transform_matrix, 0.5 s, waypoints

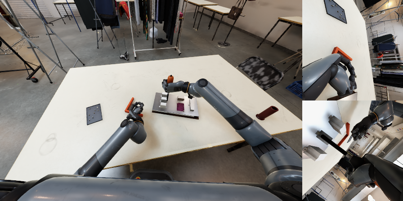R 644 -62 174, 86 49 -9, -50 86 -6, 0, tips 38 57 106, 24 37 70, 6 36 69, -12 32 65. L 526 87 93, 92 -37 9, -35 -72 60, 0, tips 18 -39 107, 24 -50 109, 6 -44 65, -13 -42 58. Base. Camera 127 3 602, 64 2 -77, 4 -100 0
right matrix: -0.046 -0.500 0.865 0.644 -0.101 0.864 0.494 -0.062 -0.994 -0.064 -0.090 0.174; gripper: 0.000; thumb: 0.038 0.057 0.106; index: 0.024 0.037 0.070; middle: 0.006 0.036 0.069; ring: -0.012 0.032 0.065
left matrix: 0.158 -0.351 0.923 0.526 0.581 -0.722 -0.374 0.087 0.798 0.596 0.090 0.093; gripper: 0.000; thumb: 0.018 -0.039 0.107; index: 0.024 -0.050 0.109; middle: 0.006 -0.044 0.065; ring: -0.013 -0.042 0.058
base: 0.000 0.000 0.000

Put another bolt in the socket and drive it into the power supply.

right matrix: -0.054 -0.515 0.855 0.642 -0.101 0.855 0.509 -0.055 -0.993 -0.059 -0.098 0.217; thumb: 0.037 0.060 0.104; index: 0.024 0.046 0.056; middle: 0.007 0.046 0.058; ring: -0.012 0.043 0.052
left matrix: 0.158 -0.351 0.923 0.525 0.581 -0.722 -0.374 0.087 0.798 0.595 0.090 0.094; thumb: 0.019 -0.043 0.105; index: 0.024 -0.047 0.108
